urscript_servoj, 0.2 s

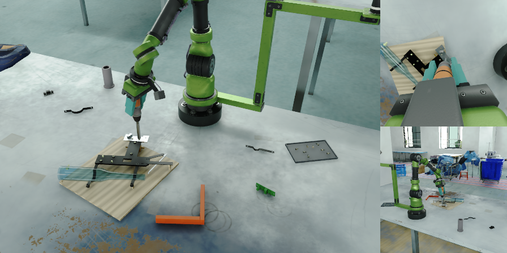R joints -3 -2 -13 128 -41 66 85, 268 -118 161, -6 -31 -95, -99 17 0, 35. Camera 1054 430 787, -73 -33 -60, -41 91 0
servoj([-0.0558, -0.0355, -0.2264, 2.2307, -0.7181, 1.1538, 1.4882])
rq_move(160)

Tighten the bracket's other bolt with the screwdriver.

servoj([-0.0542, -0.0604, -0.2259, 2.2006, -0.7317, 1.2150, 1.4462])
rq_move(255)
